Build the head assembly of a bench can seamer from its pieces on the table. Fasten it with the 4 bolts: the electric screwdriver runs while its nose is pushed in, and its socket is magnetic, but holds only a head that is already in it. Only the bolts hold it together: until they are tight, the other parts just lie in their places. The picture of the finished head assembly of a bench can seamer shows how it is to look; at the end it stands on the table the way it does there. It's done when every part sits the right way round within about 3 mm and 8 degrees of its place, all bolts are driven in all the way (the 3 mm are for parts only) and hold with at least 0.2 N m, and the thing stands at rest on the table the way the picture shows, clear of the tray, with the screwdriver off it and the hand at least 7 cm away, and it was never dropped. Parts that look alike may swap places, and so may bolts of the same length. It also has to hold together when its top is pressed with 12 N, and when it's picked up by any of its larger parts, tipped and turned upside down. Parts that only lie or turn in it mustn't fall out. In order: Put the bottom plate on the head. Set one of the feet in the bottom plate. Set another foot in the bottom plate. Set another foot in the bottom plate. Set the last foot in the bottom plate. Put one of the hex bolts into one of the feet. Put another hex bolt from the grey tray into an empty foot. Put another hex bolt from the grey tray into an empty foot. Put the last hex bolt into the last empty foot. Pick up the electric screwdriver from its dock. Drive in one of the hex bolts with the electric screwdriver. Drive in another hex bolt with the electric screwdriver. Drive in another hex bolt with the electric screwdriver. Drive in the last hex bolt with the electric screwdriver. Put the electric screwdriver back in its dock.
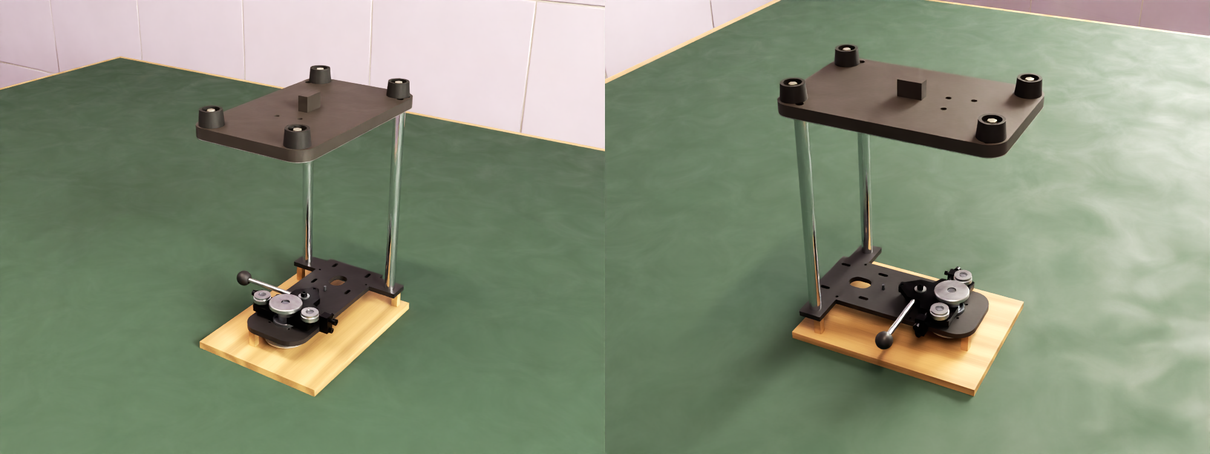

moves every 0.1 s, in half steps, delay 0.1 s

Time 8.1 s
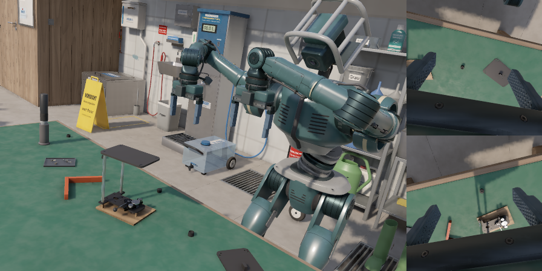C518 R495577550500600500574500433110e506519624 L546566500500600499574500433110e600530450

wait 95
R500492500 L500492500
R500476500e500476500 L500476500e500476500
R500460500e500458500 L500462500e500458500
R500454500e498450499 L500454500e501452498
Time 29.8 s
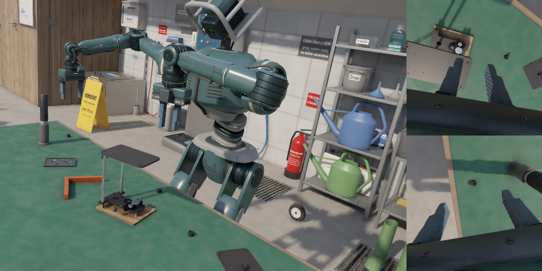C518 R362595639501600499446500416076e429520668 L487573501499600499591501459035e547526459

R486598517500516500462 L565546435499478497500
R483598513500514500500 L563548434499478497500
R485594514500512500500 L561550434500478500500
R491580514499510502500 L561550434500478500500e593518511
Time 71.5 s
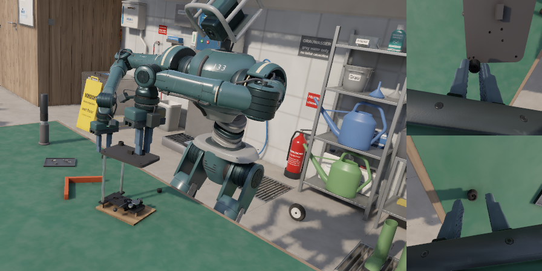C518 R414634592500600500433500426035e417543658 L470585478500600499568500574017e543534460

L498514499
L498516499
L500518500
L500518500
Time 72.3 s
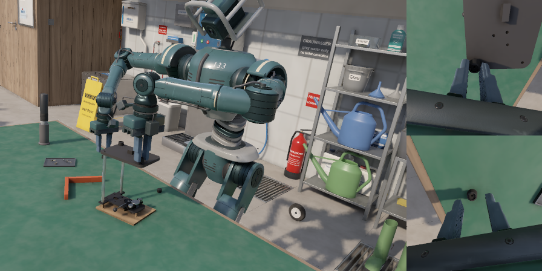C518 R414634592500600500433500426035e417542658 L470591478500600499568500574017e543536460

L500504500
L500502500
L500502500
hold
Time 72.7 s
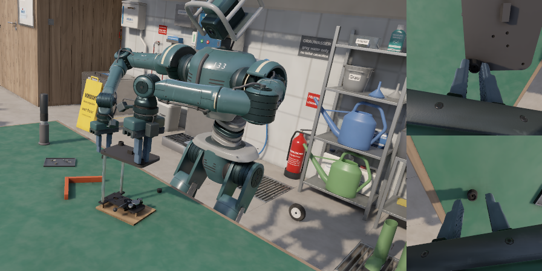C518 R414634592500600500433500426035e417542658 L470592478500600499568500574017e543537459

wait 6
L500502500500498500500
L501502498
hold
hold
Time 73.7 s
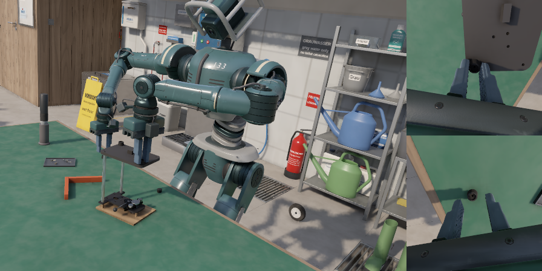C518 R414634592500600500433500426035e417542658 L470592478500600499567500574017e543537459

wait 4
L500502500500500500515
L500502500500500500513
hold
hold
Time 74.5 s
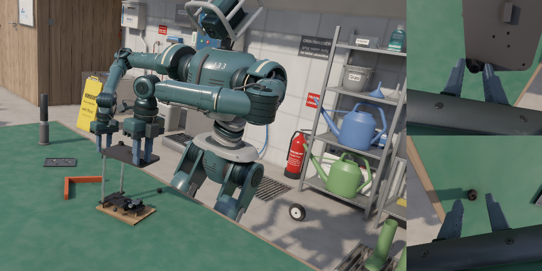C518 R414634592500600500433500426035e417542658 L470592478500600499567500574030e544537459

hold
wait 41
R500500500500500500503 L500498500
R501508504 L500484500
R502516507500500500496 L502464501
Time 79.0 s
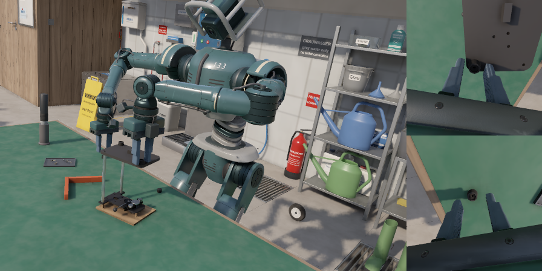C518 R414634592500600500433500426038e417542658 L470592478500600499567500574030e544537459

R502522507 L527458502
R503524503500500500496 L558462504
R503520499 L583478504
R501516498 L593498505
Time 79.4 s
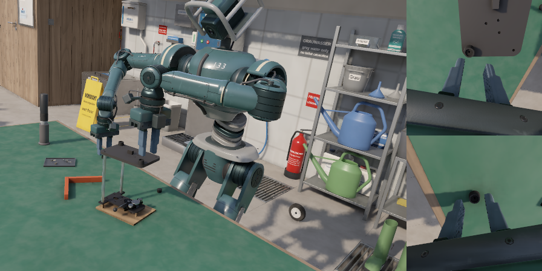C518 R414638593500600500433500426032e416543657 L476584478500600499567501574030e549534458

R499512502 L599506505
R499508502 L603508508
R500504500 L604510508
R501504498500502500496 L603512508
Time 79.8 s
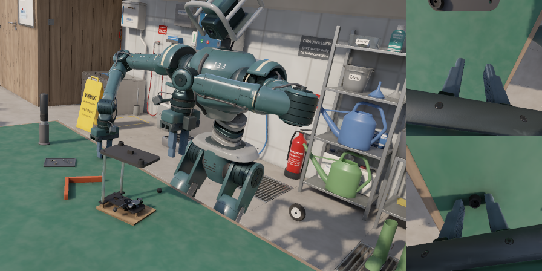C518 R414641593500600500433500426032e416544656 L497584480500600499567501574030e570534457

L591510506
L577508504
R498500499500498500496 L558508502
L542506501
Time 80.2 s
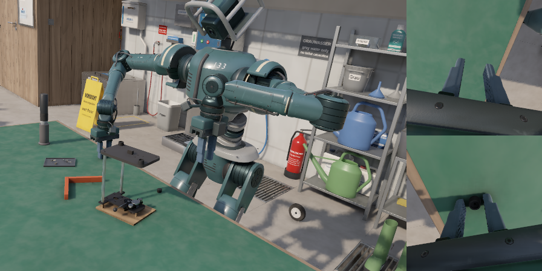C518 R414642593500600500433500426028e416545656 L517586481500600499567501574030e590536461

R500500500500500500496 L530502499
L521502500
R500500500500500500496 L513502500
L504500499
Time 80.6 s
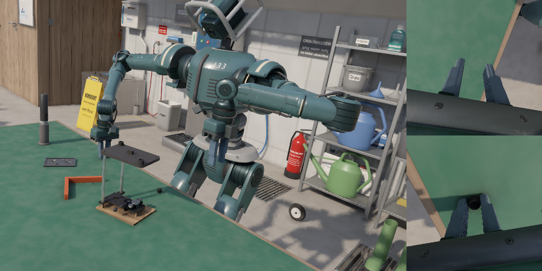C518 R414642593500600500433500426020e416545656 L524587481500600499567501574030e598536465

R500500500500500500496
hold
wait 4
R500496500
R500486500
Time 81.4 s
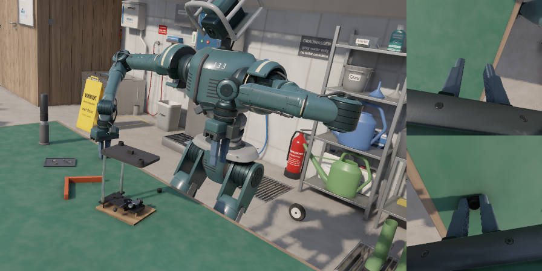C518 R414642593500600500433500426017e416545656 L525587481500600499567500574030e598536465

R499472497
R500456494
R505444477
R513440447
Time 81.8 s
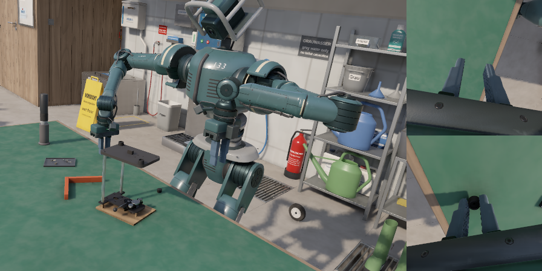C518 R414636592500600500433500426017e417543658 L525587481500600499567500574030e598536465

R518442424
R521446414500500500500
R522448411e462516429
R521450408
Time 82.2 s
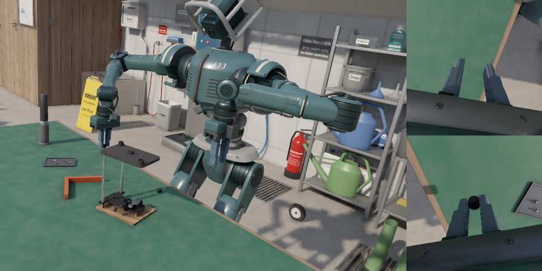C518 R418623578500600500433500426017e412545650 L525587481500600499567500574030e598536465

R521450408
R526452407
R526454407e473500401
R526454407 Le502500501
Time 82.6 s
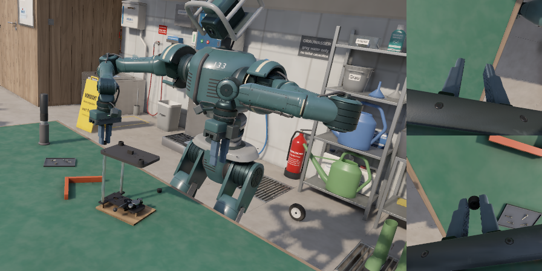C518 R423612558500600500433500426017e405548631 L525587481500600499567500574030e598536465

R523454409
R522454406
R521456408
R522454406
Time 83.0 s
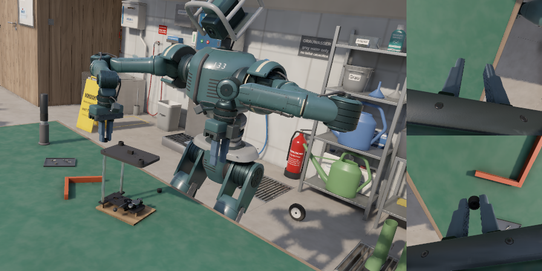C518 R429602538500600500433500426017e402546609 L525587481500600499567500574030e598536465

R523454409
R523454409
R523452409
R524452407
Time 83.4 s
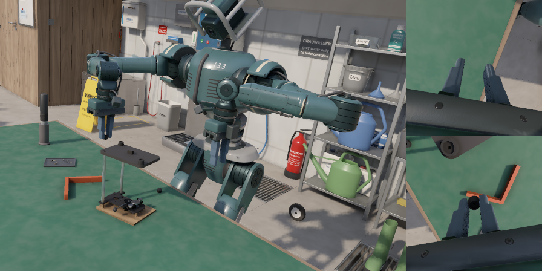C518 R434592518500600500433500426017e406543588 L525587481500600499567500574030e598536465

R522458411
R521468423
R517484440
R510506461
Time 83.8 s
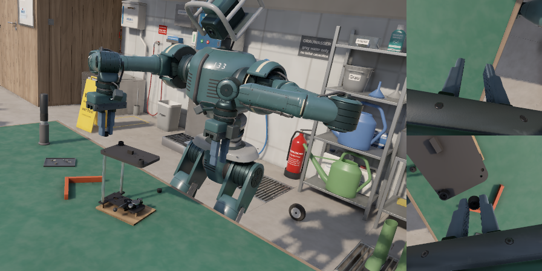C518 R439583499500600500433500426017e414538570 L525587481500600499567500574030e598536465

R504518480
R500520494
R498516499
hold
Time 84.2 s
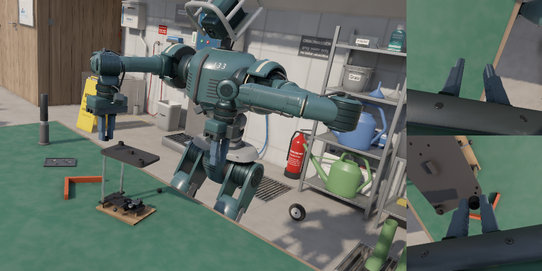C518 R441585494500600500433500426017e417538565 L525587481500600499567500574030e598536465

R500504500
hold
hold
hold
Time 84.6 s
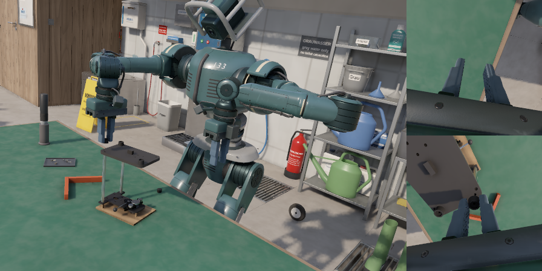C518 R440587494500600500433500426017e417539565 L525587481500600499567500574030e598536465

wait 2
R500502500
R498510499
R498516499
R498518499
R498518499
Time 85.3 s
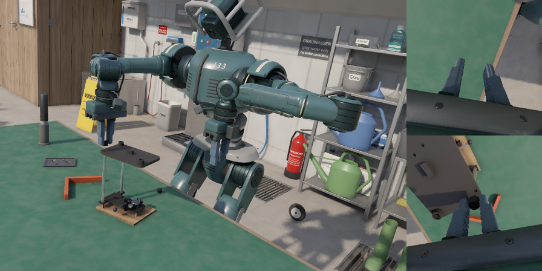C518 R440589494500600500433500426017e417540565 L525587481500600499567500574030e598536465

R497516501
R499512502
R500508500
R501506498
